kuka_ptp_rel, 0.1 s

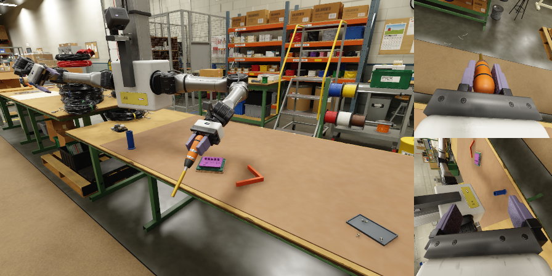R joints 105 80 -88 117 -26 77 5, 365 -281 423, -20 84 -50, 44 -38 -82, 92. L joints 85 98 -96 93 -55 20 -39, 490 643 263, 89 -13 -44, -14 -99 0, 31. Torso joints 300. Base. Camera 1053 982 537, -83 -44 -35, -46 89 -2

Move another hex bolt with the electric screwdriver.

R: PTP_REL {A1 2.85, A2 -0.57, A3 -0.46, A4 -0.84, A5 1.10, A6 1.06, A7 1.65}
L: PTP_REL {A1 -4.07, A2 0.83, A3 5.61, A4 -2.60, A5 -7.69, A6 -0.72, A7 9.93}
L: GRIP(0.1)
SET_torso({t1 -16.6})
